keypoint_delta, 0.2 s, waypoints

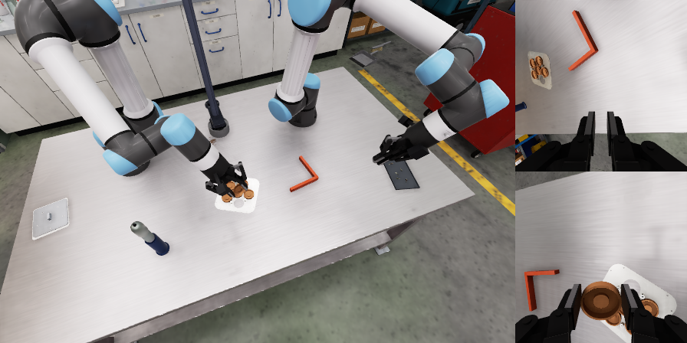R -92 647 395, 44 89 -9, -87 39 -31, 42. L 373 592 463, -53 85 5, 84 53 -9, 13. Camera 829, -3 81 58, 100 4 0

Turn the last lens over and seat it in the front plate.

R514522507459526496472504509 L519511516530511493527519500
